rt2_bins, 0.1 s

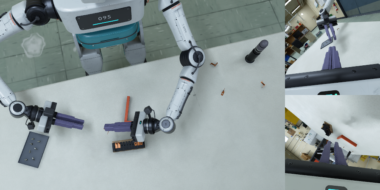R 464 -201 106, 37 86 -37, -89 21 -40, 14. L 505 -87 119, -23 -94 -27, -81 33 -48, 0. Base. Camera 727 7 1278, -27 7 -96, 22 97 1

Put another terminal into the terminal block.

0 121 112 124 117 140 127 227 128 131 125 142 120 121 255 128 128 128
